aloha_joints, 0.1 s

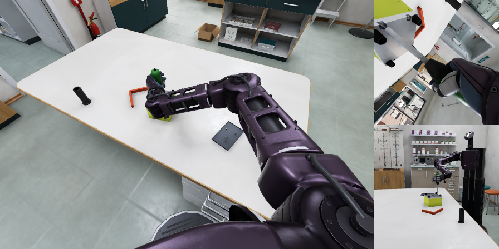R joints 78 22 -106 86 -7 -74 19, 665 -93 992, 70 -70 -14, 70 71 -9, 0, tips 12 37 100, 18 38 104, 5 28 99, -10 38 102, -24 40 90. Torso joints 696. Base. Head -18 54. Camera 122 -24 1408, 56 -18 -81, -31 -95 0
[1.358, 0.383, -1.845, 1.508, -0.120, -1.287, 0.340, 0.00, 0.012, 0.037, 0.100, 0.018, 0.038, 0.104, 0.005, 0.028, 0.099, -0.010, 0.038, 0.102, -0.024, 0.040, 0.090, 0.696, 0.000, 0.000, 0.000, -0.316, 0.941]

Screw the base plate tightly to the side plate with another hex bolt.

[1.354, 0.384, -1.844, 1.505, -0.119, -1.283, 0.342, 0.00, 0.018, 0.061, 0.087, 0.014, 0.010, 0.082, 0.005, 0.026, 0.097, -0.010, 0.039, 0.102, -0.025, 0.038, 0.090, 0.696, 0.000, 0.000, 0.000, -0.315, 0.941]
